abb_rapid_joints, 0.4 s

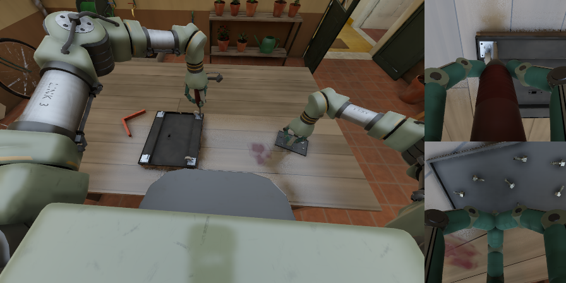R joints 70 54 -87 91 -125 95 -19, 482 -340 787, -9 6 -99, -89 -45 5, 0, tips 0 -8 132, 7 4 132, -6 4 131. L joints 100 16 -114 71 -98 88 -125, 591 98 919, -2 -1 -100, -86 -50 2, 26, tips 0 22 145, 18 -10 145, -18 -10 144. Torso joints 348. Base. Camera 98 3 1368, 53 4 -85, 7 -100 0
T_ROB_R: MoveAbsJ [69.9,54.0,-86.6,90.7,-125.0,94.8,-18.8], vmax, fine, tool0;
T_ROB_R: g_MoveTo 0.0;
T_ROB_R: Set_thumb [0.0,-7.9,131.9];
T_ROB_R: Set_index [7.1,3.9,132.0];
T_ROB_R: Set_middle [-6.1,3.7,131.4];
T_ROB_L: MoveAbsJ [100.5,16.2,-113.5,71.2,-98.1,88.1,-125.2], vmax, fine, tool0;
T_ROB_L: g_MoveTo 26.0;
T_ROB_L: Set_thumb [0.0,22.1,144.7];
T_ROB_L: Set_index [17.5,-10.2,144.9];
T_ROB_L: Set_middle [-17.9,-10.2,144.5];
Set_torso [348.4];
Set_base [0.0,0.0,0.0];

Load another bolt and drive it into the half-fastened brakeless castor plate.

T_ROB_R: Set_thumb [0.0,-5.4,130.4];
T_ROB_R: Set_index [3.3,1.8,129.5];
T_ROB_R: Set_middle [-3.4,2.6,129.8];
T_ROB_L: MoveAbsJ [103.5,16.1,-113.1,71.1,-96.9,91.0,-126.9], vmax, fine, tool0;
T_ROB_L: g_MoveTo 11.1;
T_ROB_L: Set_thumb [1.0,-1.9,131.7];
T_ROB_L: Set_index [-7.5,10.8,125.9];
T_ROB_L: Set_middle [5.5,0.5,130.4];
